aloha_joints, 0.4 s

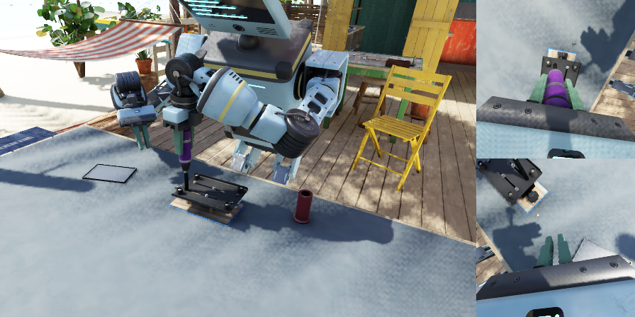R joints 59 39 -12 132 71 -102 173, 446 -203 121, 28 47 -84, 86 -51 0, 11. L joints 111 7 -60 89 78 -115 -14, 502 0 191, 0 -5 -100, -100 0 0, 33. Torso joints 336. Base. Camera 1107 476 566, -78 -40 -47, -47 88 4
[1.936, 0.130, -1.044, 1.558, 1.363, -2.010, -0.243, 0.30, 1.028, 0.680, -0.212, 2.297, 1.236, -1.780, 3.013, 0.10, 0.336, 0.000, 0.000, 0.000]

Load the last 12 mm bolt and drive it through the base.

[1.928, 0.131, -1.049, 1.557, 1.359, -2.006, -0.246, 0.00, 1.029, 0.680, -0.212, 2.295, 1.236, -1.780, 3.011, 0.10, 0.336, 0.000, 0.000, 0.000]
